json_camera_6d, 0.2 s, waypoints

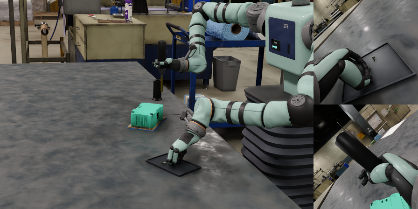R -1 -159 1802, -50 19 -85, -87 -13 48, 0, tips 13 59 89, 17 35 101, 4 29 100. L 54 190 1413, -22 91 36, 58 -17 80, 0, tips 16 -34 89, 17 -45 90, 6 -37 54. Base. Camera 566, 3 -96 -27
{"right": {"position": [-0.001, -0.159, 1.802], "rotation": [0.015, -0.973, -0.231, -0.867, -0.127, 0.482], "gripper": 0.000, "thumb": [0.013, 0.059, 0.089], "index": [0.017, 0.035, 0.101], "middle": [0.004, 0.029, 0.100]}, "left": {"position": [0.054, 0.190, 1.413], "rotation": [-0.786, -0.377, 0.489, 0.579, -0.174, 0.797], "gripper": 0.000, "thumb": [0.016, -0.034, 0.089], "index": [0.017, -0.045, 0.090], "middle": [0.006, -0.037, 0.054]}, "base": [0.000, 0.000, 0.000]}

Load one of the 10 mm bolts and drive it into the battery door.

{"right": {"position": [-0.001, -0.159, 1.801], "rotation": [0.013, -0.972, -0.234, -0.867, -0.127, 0.482], "gripper": 0.000, "thumb": [0.016, 0.071, 0.079], "index": [0.016, 0.028, 0.098], "middle": [0.004, 0.028, 0.100]}, "left": {"position": [0.055, 0.190, 1.413], "rotation": [-0.777, -0.382, 0.500, 0.591, -0.171, 0.788], "gripper": 0.000, "thumb": [0.016, -0.039, 0.087], "index": [0.017, -0.042, 0.088], "middle": [0.006, -0.037, 0.053]}, "base": [0.000, 0.000, 0.000]}
